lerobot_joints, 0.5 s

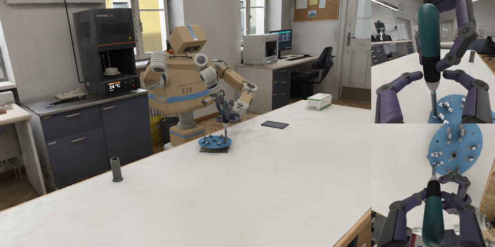R joints 123 21 -117 80 -55 33 -2, 506 -144 192, 12 34 -93, -94 34 0, 24, tips 0 -19 145, 0 21 146. L joints 65 9 -91 77 13 0 154, 508 -152 162, 42 -91 0, -91 -42 0, 37, tips 0 26 130, 0 -27 131. Torso joints 401. Base. Camera 1536 -1216 643, -75 59 -31, 63 77 -7
{"right_j1.pos": 123.5, "right_j2.pos": 21.4, "right_j3.pos": -117.3, "right_j4.pos": 80.2, "right_j5.pos": -55.2, "right_j6.pos": 33.3, "right_j7.pos": -2.4, "right_grip.pos": 19, "right_thumb_x.pos": 0.0, "right_thumb_y.pos": -19.4, "right_thumb_z.pos": 145.4, "right_index_x.pos": 0.0, "right_index_y.pos": 21.1, "right_index_z.pos": 145.5, "left_j1.pos": 64.8, "left_j2.pos": 9.1, "left_j3.pos": -91.1, "left_j4.pos": 77.0, "left_j5.pos": 12.7, "left_j6.pos": -0.1, "left_j7.pos": 153.9, "left_grip.pos": 29, "left_thumb_x.pos": 0.0, "left_thumb_y.pos": 26.2, "left_thumb_z.pos": 130.1, "left_index_x.pos": 0.0, "left_index_y.pos": -27.0, "left_index_z.pos": 130.7, "t1.pos": 400.9, "forward.pos": 0.0, "left.pos": 0.0, "turn_left.pos": 0.0}

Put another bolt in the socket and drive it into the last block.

{"right_j1.pos": 123.6, "right_j2.pos": 21.5, "right_j3.pos": -117.2, "right_j4.pos": 80.2, "right_j5.pos": -55.3, "right_j6.pos": 33.4, "right_j7.pos": -2.4, "right_grip.pos": 7, "right_thumb_x.pos": 0.0, "right_thumb_y.pos": 8.0, "right_thumb_z.pos": 132.3, "right_index_x.pos": 0.0, "right_index_y.pos": -19.7, "right_index_z.pos": 121.6, "left_j1.pos": 64.8, "left_j2.pos": 9.1, "left_j3.pos": -91.1, "left_j4.pos": 77.0, "left_j5.pos": 12.7, "left_j6.pos": -0.2, "left_j7.pos": 153.9, "left_grip.pos": 22, "left_thumb_x.pos": 0.0, "left_thumb_y.pos": 24.7, "left_thumb_z.pos": 129.1, "left_index_x.pos": 0.0, "left_index_y.pos": -20.5, "left_index_z.pos": 128.9, "t1.pos": 401.0, "forward.pos": 0.0, "left.pos": -0.1, "turn_left.pos": 0.0}
